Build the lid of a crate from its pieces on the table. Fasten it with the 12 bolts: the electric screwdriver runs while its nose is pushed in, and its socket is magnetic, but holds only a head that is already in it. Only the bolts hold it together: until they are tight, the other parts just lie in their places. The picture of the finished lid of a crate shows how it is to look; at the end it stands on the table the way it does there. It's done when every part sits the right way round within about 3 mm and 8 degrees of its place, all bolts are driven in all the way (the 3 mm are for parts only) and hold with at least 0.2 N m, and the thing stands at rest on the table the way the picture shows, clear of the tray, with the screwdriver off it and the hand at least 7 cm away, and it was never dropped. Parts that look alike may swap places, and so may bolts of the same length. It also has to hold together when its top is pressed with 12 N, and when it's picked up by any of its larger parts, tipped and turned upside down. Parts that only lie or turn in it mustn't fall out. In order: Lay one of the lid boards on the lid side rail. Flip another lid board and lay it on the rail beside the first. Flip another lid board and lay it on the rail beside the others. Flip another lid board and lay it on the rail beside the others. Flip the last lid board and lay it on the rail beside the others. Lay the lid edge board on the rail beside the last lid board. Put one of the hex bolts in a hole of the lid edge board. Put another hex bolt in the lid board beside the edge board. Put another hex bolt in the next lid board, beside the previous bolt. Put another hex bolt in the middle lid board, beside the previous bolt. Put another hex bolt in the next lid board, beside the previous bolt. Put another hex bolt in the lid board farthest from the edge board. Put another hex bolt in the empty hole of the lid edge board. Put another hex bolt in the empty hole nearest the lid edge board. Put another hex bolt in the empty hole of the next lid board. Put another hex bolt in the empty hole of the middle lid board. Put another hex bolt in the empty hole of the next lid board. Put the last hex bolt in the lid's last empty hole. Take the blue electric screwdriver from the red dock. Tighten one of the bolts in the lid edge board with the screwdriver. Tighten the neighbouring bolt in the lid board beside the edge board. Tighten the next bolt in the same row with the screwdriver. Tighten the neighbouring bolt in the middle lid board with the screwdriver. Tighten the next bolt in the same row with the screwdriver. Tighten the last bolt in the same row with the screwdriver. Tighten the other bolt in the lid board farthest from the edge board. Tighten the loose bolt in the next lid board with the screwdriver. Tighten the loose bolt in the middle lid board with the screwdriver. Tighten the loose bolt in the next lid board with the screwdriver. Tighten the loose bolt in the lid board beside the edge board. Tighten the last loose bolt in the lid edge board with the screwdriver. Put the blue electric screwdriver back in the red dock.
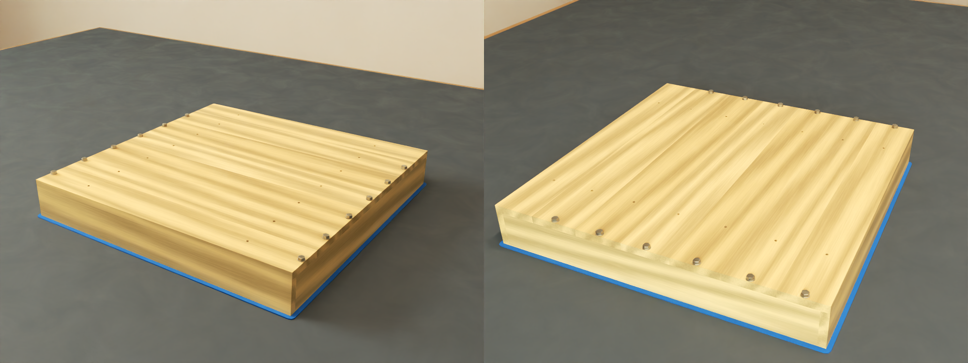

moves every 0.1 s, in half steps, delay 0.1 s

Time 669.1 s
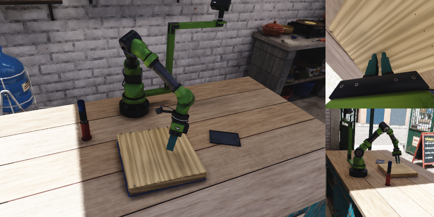C533 R517665436476595478507524597014e474571484

R562500565494450531500
R561500560491452530500
R564502557491452530500
R567500553491452530500
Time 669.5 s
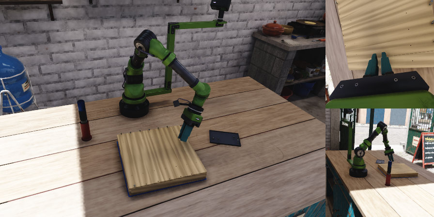C533 R531665450466586462466526590014e488571487

R569500554488454529500
R571502553486454528500e575524526
R574506554486454528500
R577508552484454529500
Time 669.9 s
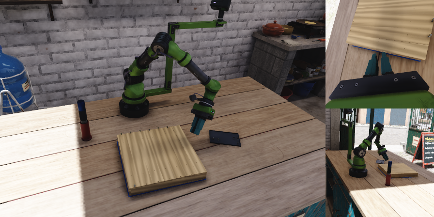C533 R546666462465574442431522569014e504575493

R580510553483456527500
R580516553482458526500
R578522553481460524500
R576528553482462521500e565552554
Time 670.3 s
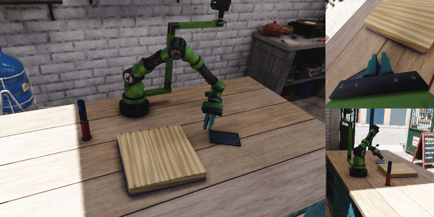C533 R563668474474559424409511540014e522582504

R566532547484470517500
R550532535489476513500
R533526523492484506500
R516516512495492503500
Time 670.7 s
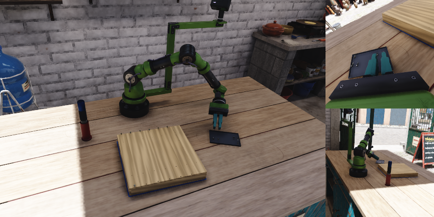C533 R577674483485546413402501517014e534593514

R505508504
hold
hold
hold
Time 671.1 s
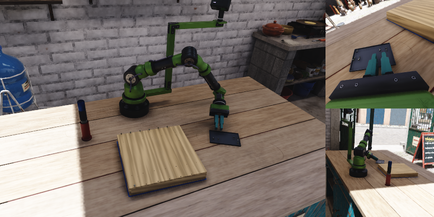C533 R579677485488544411401500514014e536595517

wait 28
R501502493
R499502480
R495502464
R492502447500498500500
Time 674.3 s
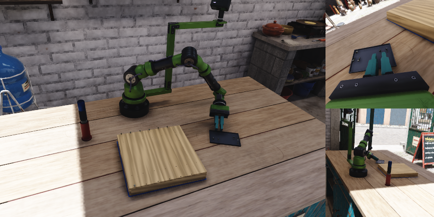C533 R579677483488544411401500514014e536595516

R491504446
R494508460
R498512479e499510480
R500516491
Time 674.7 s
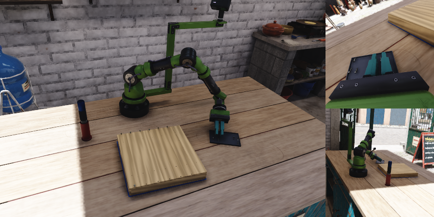C533 R577678473488544411401500513014e534595510

R499514498
R500508500
R500504500
hold
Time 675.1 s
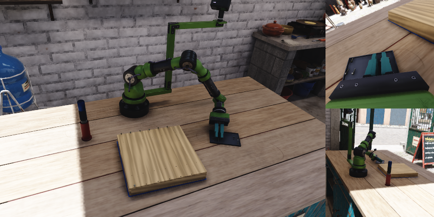C533 R577681472489544411401501513014e534597509

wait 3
R500504500501500502486
hold
hold
R498504501502500499500
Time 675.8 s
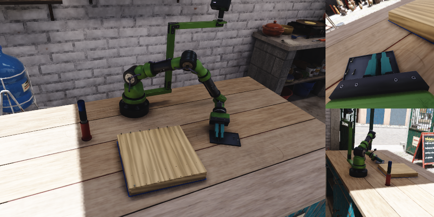C533 R578681472488544411401500513014e534597509

hold
hold
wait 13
R497498499
R495492498
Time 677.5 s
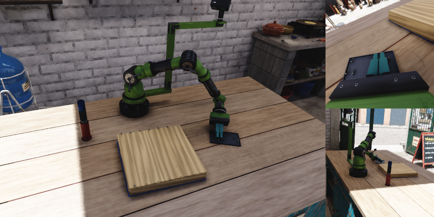C533 R577681472489544411401501513006e534597509

R486478494504504498500
R470464486509512495500
R449456477516520492500
R428454468521526489500
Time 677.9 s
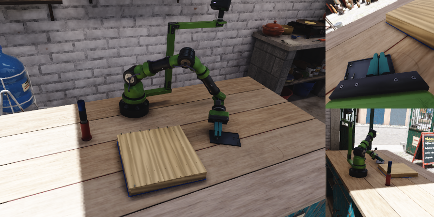C533 R574676470486547413401502517006e531592507

R416460461524532485500e421440449
R410466459525538482500
R409476458525542480500
R412486458526542477500
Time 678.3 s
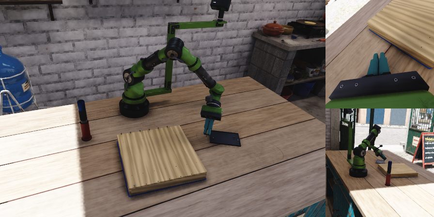C533 R554667461472566430410508543006e509577495

R416494457527544474500e411472461
R421496454524546473500
R424498450523546472500
R429500447521544471500
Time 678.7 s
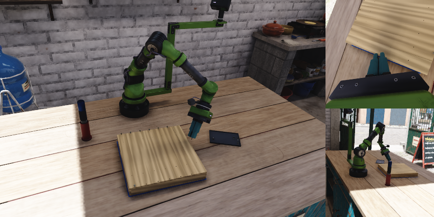C533 R538665453467581452429513569006e495572489

R434500444520544469500e421498474
R439500437518546470500
R440500430517546468500
R442502425514544467500
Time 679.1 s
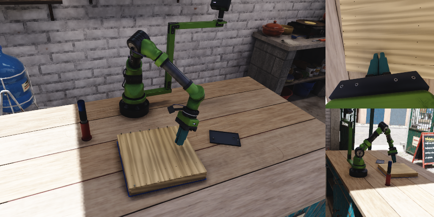C533 R523665440475594475460513591006e478571484

R443502419511544469500
R444502416509542470500
R446500415507540471500e443538469
R447500413506536472500
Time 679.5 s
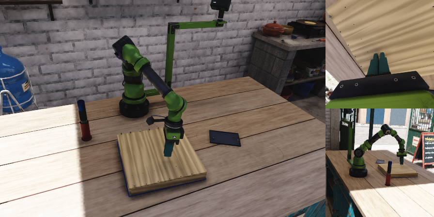C533 R511666423493599490495509599006e464576478

R448500415505534475500
R446500415503532476500
R452502426502528478500
R462504441500522484500
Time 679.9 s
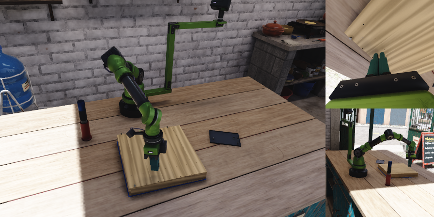C533 R499666405511599494522503597006e454586472

R474508460499514489500
R487508480500508496500
R495506491
R501504497500500500500
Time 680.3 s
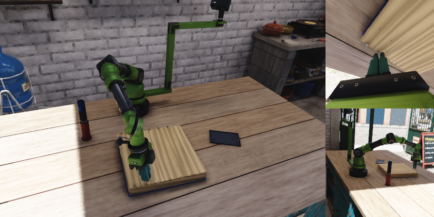C533 R493667395519598493534500594006e451592468

hold
hold
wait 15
R498500501
R494504501
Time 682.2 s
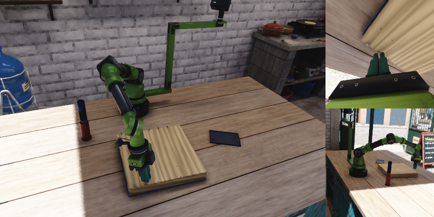C533 R493667395519598493534500594006e452592468

R491508500
R490512503
R493514504
R496514502
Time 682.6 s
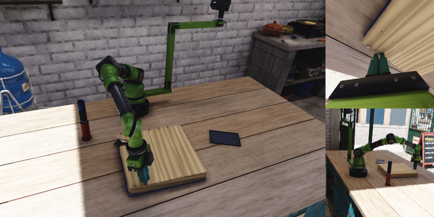C533 R492669395519598493534500594006e450592468

R499510498
R498506501
R496502502
R497500499
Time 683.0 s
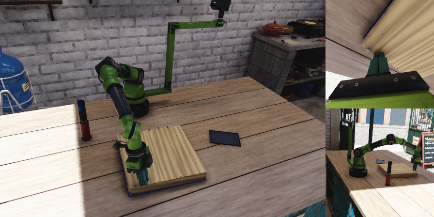C533 R491671396519598493534500594006e450593468

R500500496
R504502498
R502502504
R499502503
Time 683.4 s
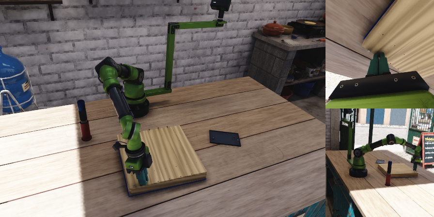C533 R491671395519598493534500594006e450593468

R497502499
R501502497
R504502498
R503504501
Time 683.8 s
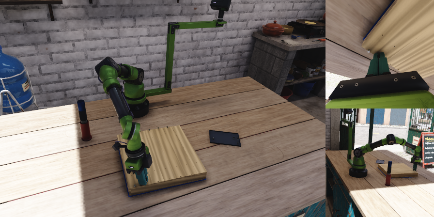C533 R491672395519598493534500594006e450593468

R501506502
hold
hold
hold
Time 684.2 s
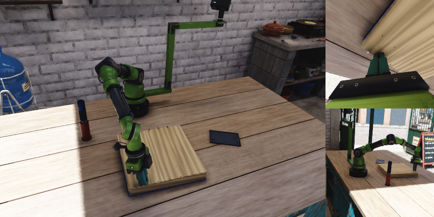C533 R491673396519598493534500594006e450594468

hold
hold
R500500500500500500514
R500500500500500500508
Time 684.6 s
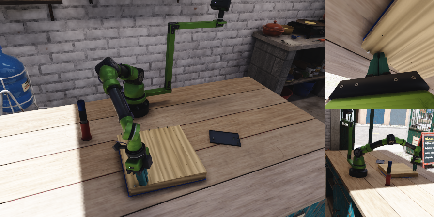C533 R491673396519598493534500594006e450594468

hold
hold
hold
hold
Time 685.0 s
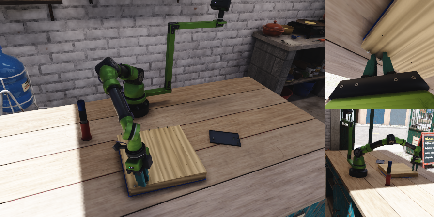C533 R491673396519598493534500594018e450594468

hold
hold
hold
hold
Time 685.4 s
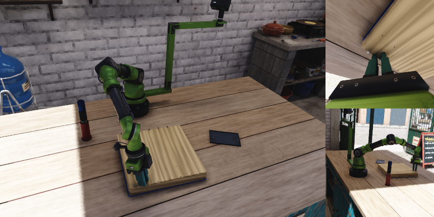C533 R491673396519598493534500594014e450594468

hold
hold
hold
hold
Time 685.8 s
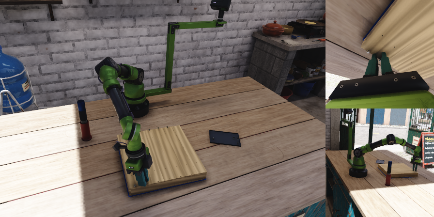C533 R491673396519598493534500594014e450594468

hold
hold
hold
hold
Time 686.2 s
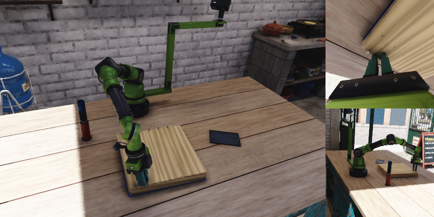C533 R491673396519598493534500594014e450594468

hold
hold
hold
hold
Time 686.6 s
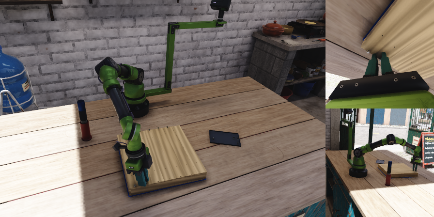C533 R491673396519598493534500594014e450594468

hold
hold
R502498499
R503492501
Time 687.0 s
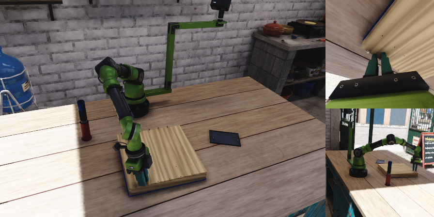C533 R491673396519598493534500594014e450594468

R506486508501498502500
R518480522501492506500e506486506
R533480537501486511500
R550484555503480514500
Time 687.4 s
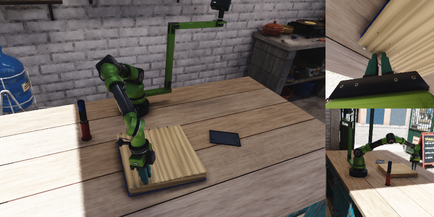C533 R494669399516599494530501595014e451592469

R562488569503476519500
R565490576501472522500
R565492579500470525500
R565494579501468527500
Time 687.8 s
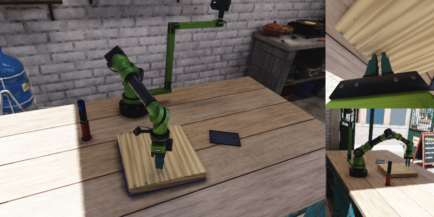C533 R507667414502600497511503599014e459583472

R567496580499466528500
R568498577496466527500e563484516
R567500575494464528500
R568500573493464529500
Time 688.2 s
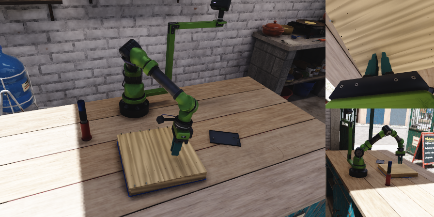C533 R521666431482598492485505599014e473578476

R570500572493464529500
R570500567490462528500
R571500564487462527500
R574500563486462528500e583516528
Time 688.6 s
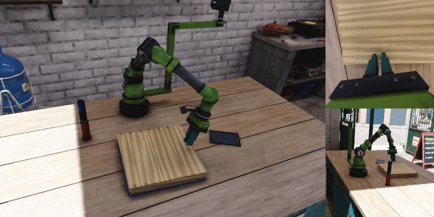C533 R537666446466591478456506590014e490577481

R577500559485462526500
R580500557484462525500
R582500556481464524500
R586502556480464522500
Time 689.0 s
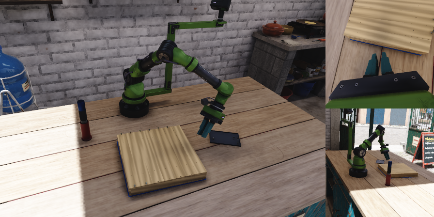C533 R554666459458579456432504573014e508581489

R590504554479464520500
R590508554480466518500e576546562
R588512555479468516500
R588518555480470513500
